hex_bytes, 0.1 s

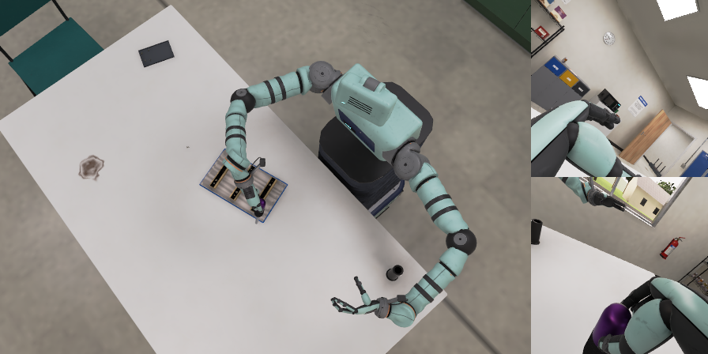R -93 1639 499, 23 97 -1, 18 -5 -98, 17, tips 12 18 105, 13 59 105, 5 38 53. L 181 1569 194, -66 -14 74, 73 11 67, 81, tips 13 10 103, 18 -87 105, 3 -90 105. Base. Camera 1909, -4 94 34, 100 5 0

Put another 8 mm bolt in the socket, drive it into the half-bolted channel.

88682C8237E7837875F81800800800800800800800800800800800800800800800000800800800800800800800800800800800800
